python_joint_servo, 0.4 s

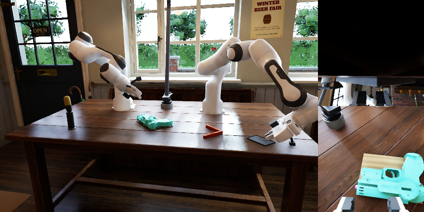R joints 112 -57 -96 143 -19 53 -97, 395 -120 182, -51 50 -70, 70 71 0, 43. L joints -30 55 -9 83 38 86 24, 578 625 29, -13 -75 -65, 99 -17 0, 12. Camera 1712 312 474, -95 -21 -25, -21 98 -2
right.servo_j([1.956, -0.995, -1.667, 2.504, -0.323, 0.932, -1.688])
right.gripper.move(0.043)
left.servo_j([-0.522, 0.953, -0.163, 1.454, 0.664, 1.509, 0.427])
left.gripper.move(0.012)

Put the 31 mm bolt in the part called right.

left.servo_j([-0.529, 0.969, -0.159, 1.450, 0.673, 1.496, 0.416])
